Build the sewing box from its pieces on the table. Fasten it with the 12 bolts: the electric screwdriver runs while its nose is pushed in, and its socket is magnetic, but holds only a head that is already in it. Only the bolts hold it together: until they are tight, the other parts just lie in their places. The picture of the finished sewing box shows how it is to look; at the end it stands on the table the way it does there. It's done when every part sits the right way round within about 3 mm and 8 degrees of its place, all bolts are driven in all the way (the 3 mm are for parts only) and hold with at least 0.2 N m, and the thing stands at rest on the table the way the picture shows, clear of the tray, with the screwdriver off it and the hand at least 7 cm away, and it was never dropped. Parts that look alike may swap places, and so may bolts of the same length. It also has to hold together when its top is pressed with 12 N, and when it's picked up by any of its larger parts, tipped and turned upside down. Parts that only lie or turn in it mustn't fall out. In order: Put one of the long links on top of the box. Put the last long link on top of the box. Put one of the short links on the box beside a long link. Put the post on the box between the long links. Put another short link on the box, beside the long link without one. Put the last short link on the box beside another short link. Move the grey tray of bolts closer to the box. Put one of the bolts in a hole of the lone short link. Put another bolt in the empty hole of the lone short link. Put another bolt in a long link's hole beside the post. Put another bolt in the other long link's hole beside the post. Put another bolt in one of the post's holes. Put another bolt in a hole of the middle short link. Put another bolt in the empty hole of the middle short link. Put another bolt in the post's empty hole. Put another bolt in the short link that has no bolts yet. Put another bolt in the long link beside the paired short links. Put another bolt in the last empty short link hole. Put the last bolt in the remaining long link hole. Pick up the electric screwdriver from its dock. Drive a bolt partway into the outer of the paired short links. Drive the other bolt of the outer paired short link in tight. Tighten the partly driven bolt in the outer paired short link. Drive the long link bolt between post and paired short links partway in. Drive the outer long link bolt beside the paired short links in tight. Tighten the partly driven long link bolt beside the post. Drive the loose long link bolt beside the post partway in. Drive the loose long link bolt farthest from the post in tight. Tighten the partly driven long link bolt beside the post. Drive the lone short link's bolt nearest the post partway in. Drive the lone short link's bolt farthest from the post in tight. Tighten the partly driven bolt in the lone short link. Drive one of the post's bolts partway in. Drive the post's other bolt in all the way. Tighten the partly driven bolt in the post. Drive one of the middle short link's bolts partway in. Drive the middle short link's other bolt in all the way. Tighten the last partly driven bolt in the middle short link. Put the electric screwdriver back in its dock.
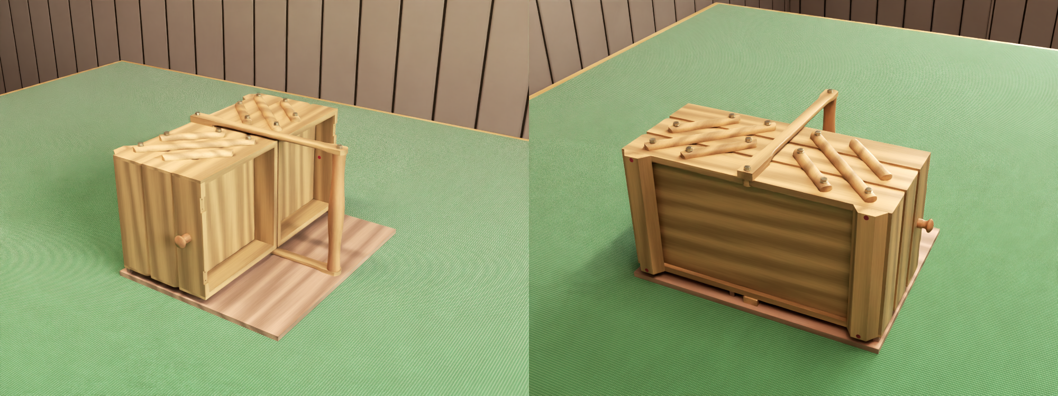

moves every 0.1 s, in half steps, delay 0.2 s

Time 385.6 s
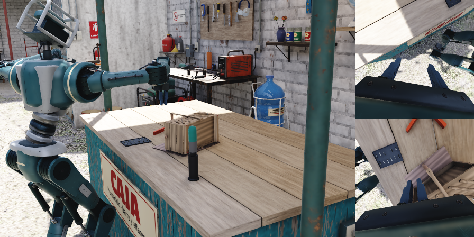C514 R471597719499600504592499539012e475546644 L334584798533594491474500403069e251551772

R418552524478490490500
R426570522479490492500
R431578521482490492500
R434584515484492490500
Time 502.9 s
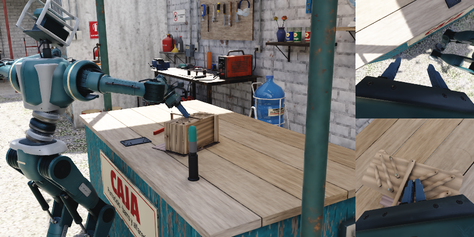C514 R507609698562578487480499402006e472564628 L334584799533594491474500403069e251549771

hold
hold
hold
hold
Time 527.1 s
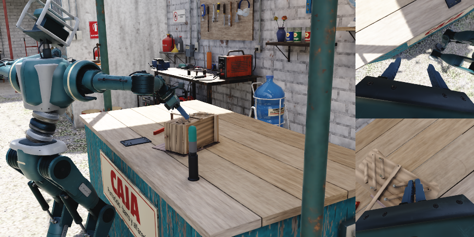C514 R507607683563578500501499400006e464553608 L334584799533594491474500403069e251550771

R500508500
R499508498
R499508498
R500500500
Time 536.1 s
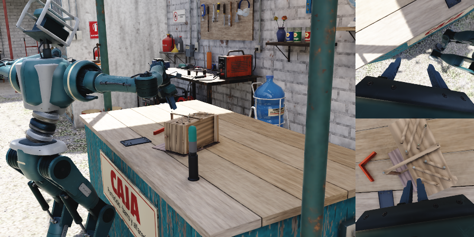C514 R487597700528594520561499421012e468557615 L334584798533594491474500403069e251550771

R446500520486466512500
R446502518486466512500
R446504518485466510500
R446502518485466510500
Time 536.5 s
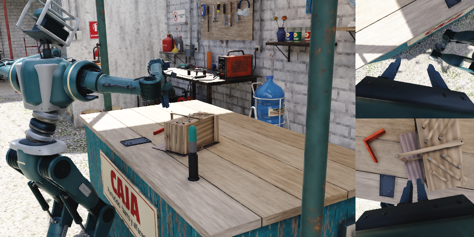C514 R476597704514598517579499438012e471560623 L334584798533594491474500403069e251550771

R446500518484466509500
R445498516484464509500
R445500513484464506500e510508555
R447504512483466504500e509498553
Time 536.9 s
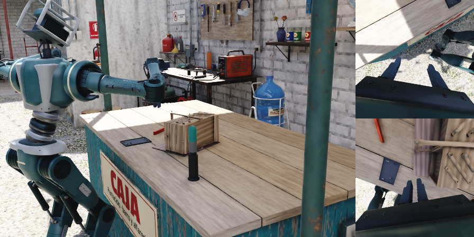C514 R465597707504600508592499460012e474564634 L334584799533594491474500403069e251550772

R450512512483466504500e508490552
R449524515483466504500e505486551
R452538515483466502500e502488551
R455546515483466502500 Le499496498
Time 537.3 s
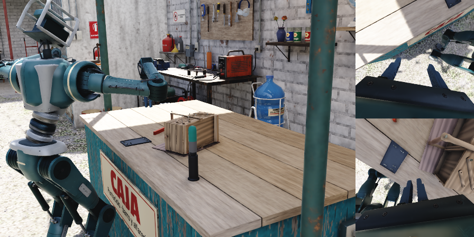C514 R454598710500600496599499485012e475563645 L334584798533594491475500403069e251550772

R456558517483466502500e499502557
R459570517483466499500
R459572517483466496500e493504565
R457576514483466496500e488510569
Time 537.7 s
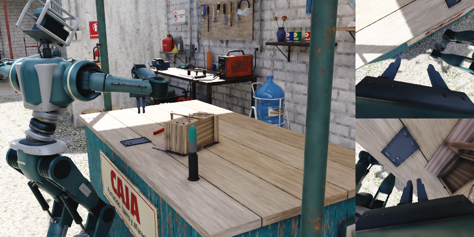C514 R445609713502599483600500510012e475563657 L335584799533594491474500403069e251549771

R460572519483466496500
R460572519485466495500
R463574516485470495500
R468572512489474494500
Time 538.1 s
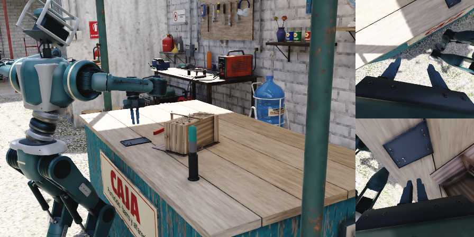C514 R437624716510596472594500534012e472568672 L334584799533594491475500403069e251549771

R477564507493482495500
R487546503496490498500
R497528503
hold
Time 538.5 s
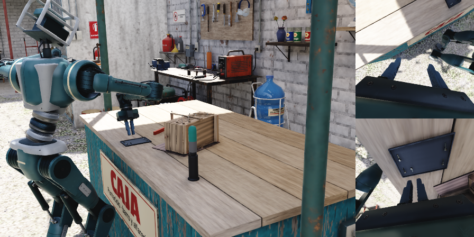C514 R431638718519593467587499549012e467574680 L334584799533594491474500403069e251549771

R500504500
hold
hold
hold
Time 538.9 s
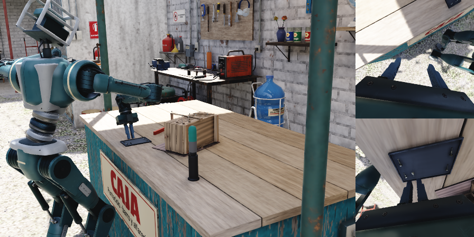C514 R431641719519593467587500550012e466575681 L334584799533594491474500403069e251549771

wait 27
R500502500496500498500e496492514
R498504501489500494500
R498508501480500489500e478488551
R498512501473500484500e467486566
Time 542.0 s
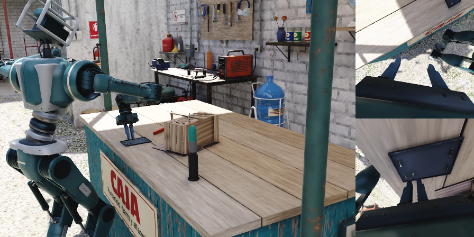C514 R431641719521591464587500550012e466574683 L334584798533594491474500403069e251549771

R500512500469500479500e458486571
R498512501470500481500e453492565
R500510503478500487500e461494550
R500510503485500492500
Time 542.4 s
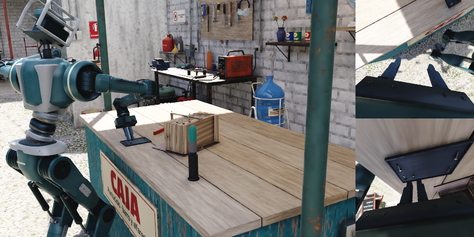C514 R431643719531578446587499550012e458572697 L334584799533594491475500403069e251549772

R498512501e485498519
R499514498
R500508500
hold
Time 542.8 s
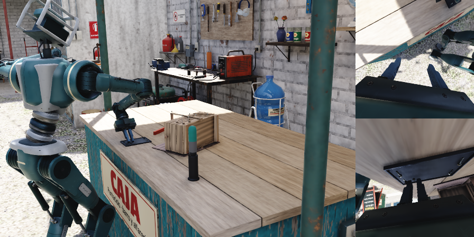C514 R431646720534573441587500550012e454572701 L334584799533594491474500403069e251550771

hold
R500500500500500500488
hold
hold
hold
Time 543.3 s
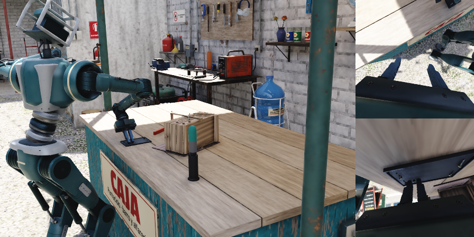C514 R431646719534573441587500550007e454572701 L334584799533594491474500403069e251550771

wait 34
R500498500e498492504
R500488500
R503472500501500502500e505466503
R507452496504504502500e519448494
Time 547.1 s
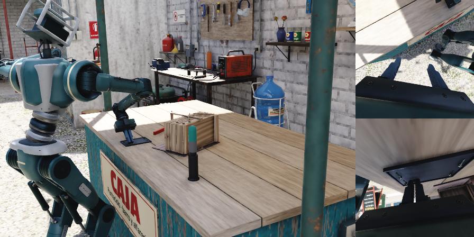C514 R431645719534573441587500550006e454570702 L335584799533594491474500403069e251549771

R518436490508508503500
R534426484515514508500
R548420482519520510500
R551420479522524510500
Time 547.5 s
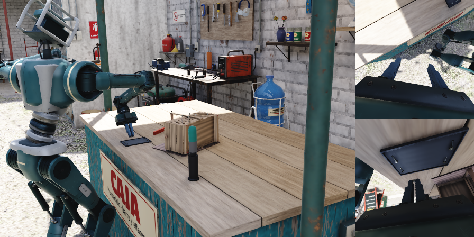C514 R434633718529578444589499545006e461559696 L334584799533594491475500403069e251550772

R551416479522524510500
R551418479524522509500
R554420480525522507500
R554426480525522507500
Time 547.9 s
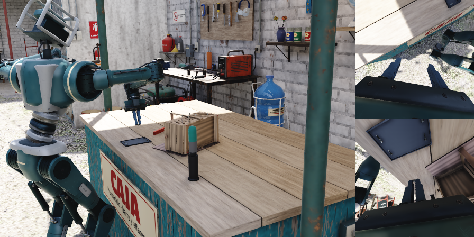C514 R445616713514588455596499529006e472548675 L334584799533594491474500403069e251550772

R554436480524524506500
R554452480525524505500e509484407
R557470480527524503500
R559486480528524502500
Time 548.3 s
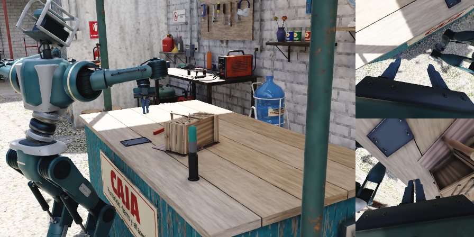C514 R456603709504596471599500513006e475544654 L334584799533594491474500403069e251550772

R559496480527524500500
R559500480528524499500
R561500481529524496500
R561500481529524496500
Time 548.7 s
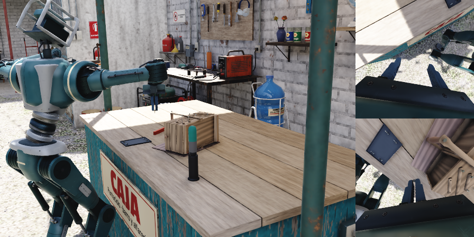C514 R468601705500600491600500495006e475546636 L334584799533594491474500403069e251550771

R562500483529524496500
R564500482527524495500
R564498479526524493500
R564496479527526492500
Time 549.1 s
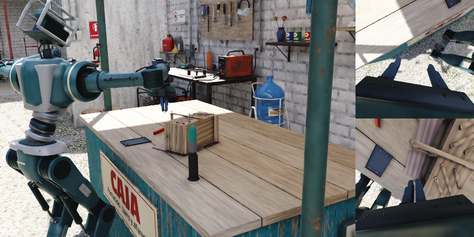C514 R481601701503599511597500477006e471550622 L334584798533594491474500403069e251550771

R562494480527526492500
R564494479528524489500
R564494479526524488500
R565494478525524486500
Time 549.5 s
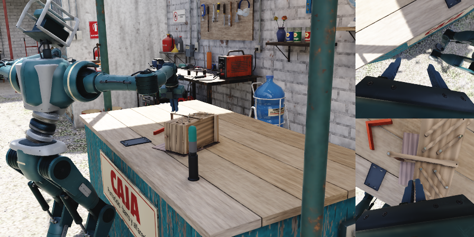C514 R494601697512595529592500460006e466553611 L334584799533594491474500403069e251550772

R567494476524524487500
R568492475524524485500
R566494475522524483500
R558506476521522484500
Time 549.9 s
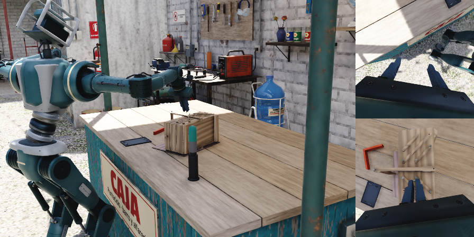C514 R508600692528587542583500445006e460555603 L334584799533594491474500403069e251550772

R547520481516518488500
R528528489509512492500
R510526496505504496500
hold
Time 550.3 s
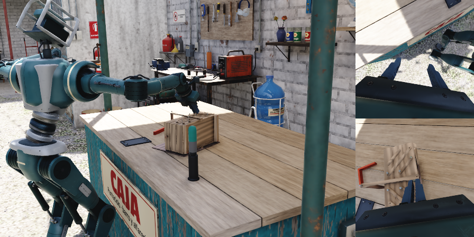C514 R518603689541578547575500434006e457556599 L335584798533594491474500403069e251550772

R500504500
hold
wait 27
R503502503
R507504508
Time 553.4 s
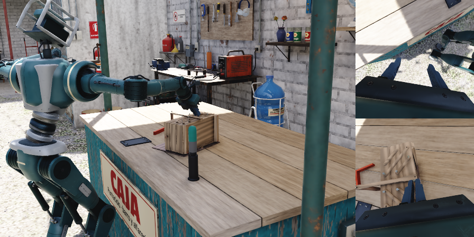C514 R518605689542578547575500434006e457556599 L334584799533594491474500403069e251550772

R508506509
R508504509
R508504509
R509504508
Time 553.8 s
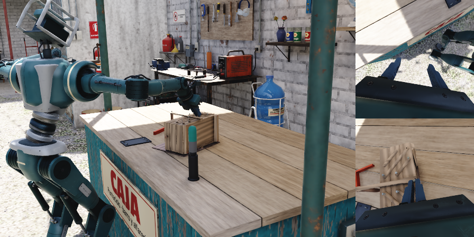C514 R519606690541578547575500434006e459556601 L334584799533594491474500403069e251550772

R508504506
R504504505
R501506502
R500508500
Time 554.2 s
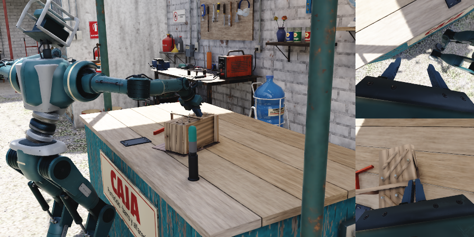C514 R521607692541578547575500434006e460556602 L334584799533594491474500403069e251550772

R500508500
R500506500
R500500500
hold
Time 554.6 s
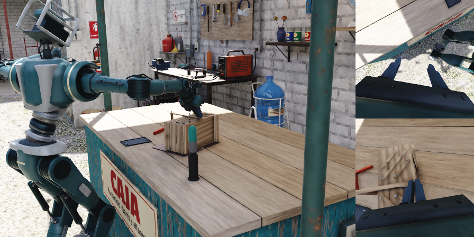C514 R521608692542578547575500434006e460556603 L334584798533594491474500403069e251550772

hold
hold
hold
hold
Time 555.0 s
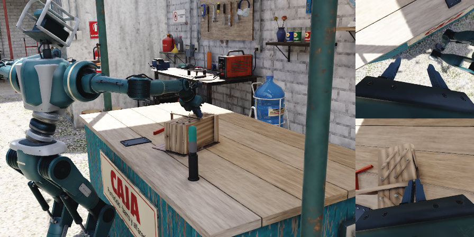C514 R521607692542578547575500434006e460556603 L334584798533594491474500403069e251550772

hold
hold
hold
hold
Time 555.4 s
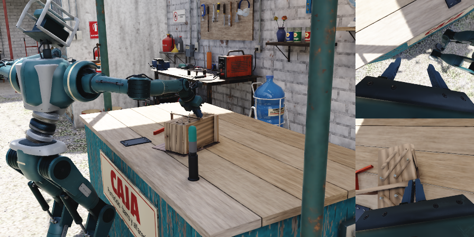C514 R521607692542578547575500434006e460556603 L334584799533594491474500403069e251550772

hold
hold
hold
hold
R500498500
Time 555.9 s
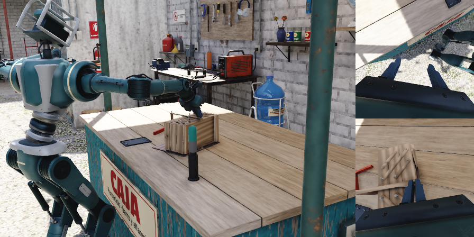C514 R521607692542578547575500434006e460556603 L334584799533594491474500403069e251550772

hold
R499498498
hold
hold
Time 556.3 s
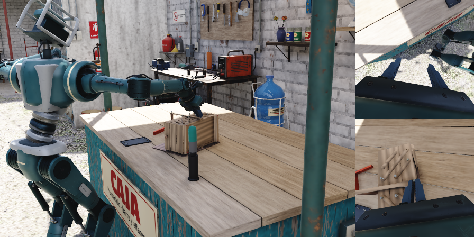C514 R521607692542578547575500434006e460556602 L334584799533594491474500403069e251550772

R500504500
R500508500
R500510500
R500510500
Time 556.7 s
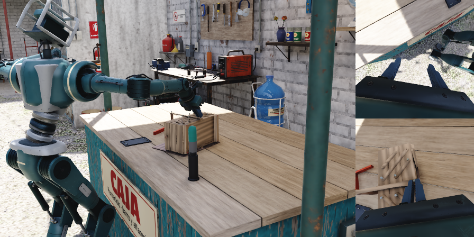C514 R521607691542578547575500434006e460556602 L334584799533594491474500403069e251550772

R500508500
R498508501
hold
R500500500
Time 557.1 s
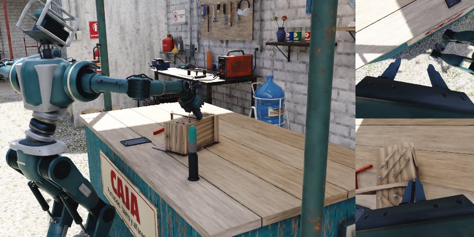C514 R521609692542578547575500434006e460556603 L334584798533594491474500403069e251550772

hold
hold
hold
hold
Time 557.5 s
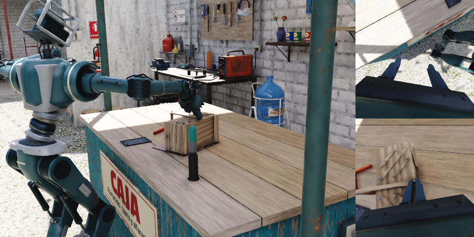C514 R521609692542578547575500434006e460556603 L334584799533594491474500403069e251550772

hold
hold
hold
hold
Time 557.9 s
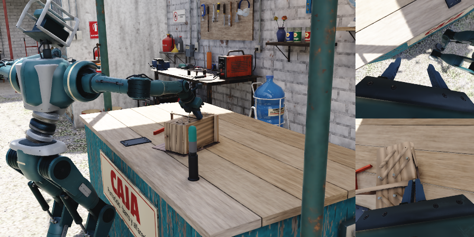C514 R521609692542578547575500434006e460556603 L334584799533594491474500403069e251550772

hold
hold
hold
hold
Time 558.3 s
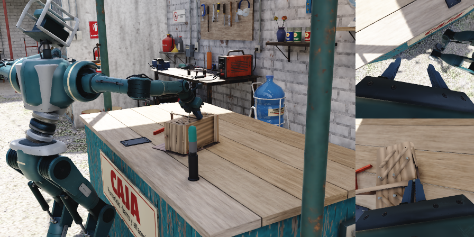C514 R521609692542578547575500434006e460556603 L334584799533594491474500403069e251550772

R500500500500500500514
R500500500500500500506
hold
hold
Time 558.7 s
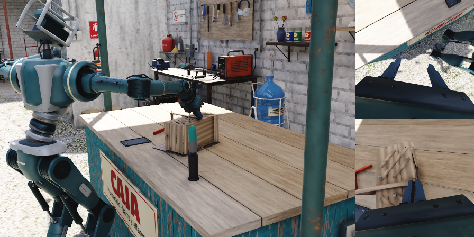C514 R521609692542578547575500434011e460556603 L334584799533594491474500403069e251550772

hold
hold
hold
hold
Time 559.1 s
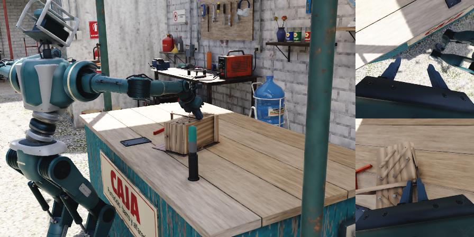C514 R521609692542578547575500434012e460556603 L334584799533594491474500403069e251550772

hold
hold
hold
hold
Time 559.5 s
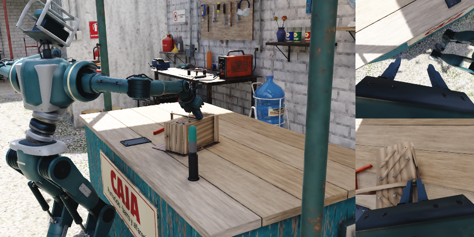C514 R521609692542578547575500434012e460556603 L334584799533594491474500403069e251550772

hold
hold
hold
hold
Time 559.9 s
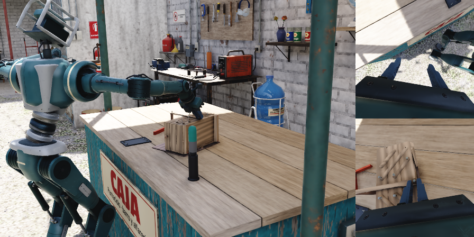C514 R521609692542578547575500434012e460556603 L334584799533594491474500403069e251550772

hold
hold
hold
hold
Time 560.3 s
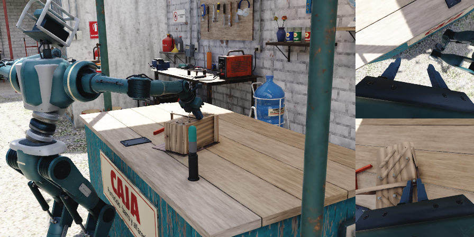C514 R521609692542578547575500434012e460556603 L334584799533594491474500403069e251550772

hold
hold
hold
R499498498
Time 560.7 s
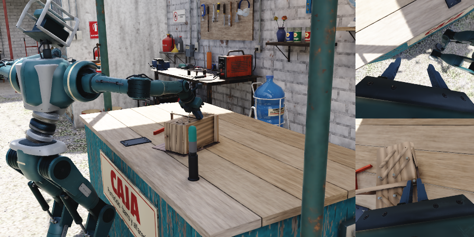C514 R521609692542578547575500434012e460556603 L334584799533594491474500403069e251550772

R496488498
R490478498498504501500
R476470505494512505500
R464468513489522509500
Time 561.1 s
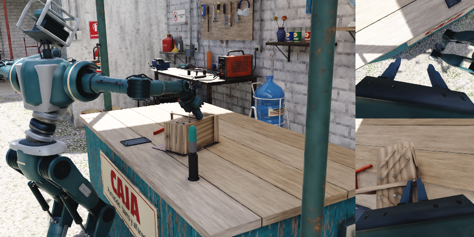C514 R520608691542578547575500434012e460556602 L335584799533594491474500403069e251550772

R457476524488530513500
R457488527486534515500
R456492528488534516500
R453492528490534516500
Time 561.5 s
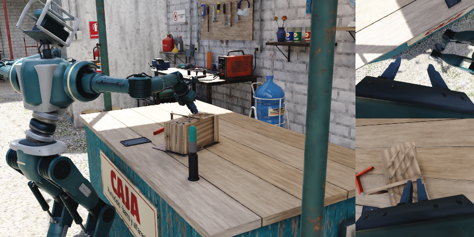C514 R513602695543584534563500422012e464554607 L334584799533594491475500403069e251550772

R451490529490534516500
R450492531490534519500
R451494532490532519500
R453494531493532519500
